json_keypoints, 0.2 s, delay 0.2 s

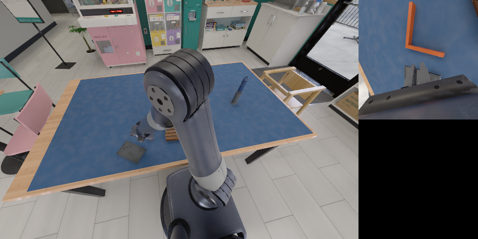R 393 291 71, 36 33 -87, -20 -88 -42, 12. Base. Camera 13 139 687, 59 -12 -80, -20 -98 0
{"arm": {"points": [349.2, 251.2, 175.9, 395.7, 305.5, 78.2, 389.3, 277.1, 64.6]}, "base": [0.0, 0.0, 0.000]}

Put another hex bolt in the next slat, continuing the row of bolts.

{"arm": {"points": [329.8, 283.8, 164.0, 375.2, 347.6, 71.6, 389.3, 319.6, 64.8]}, "base": [0.0, -0.2, 0.000]}
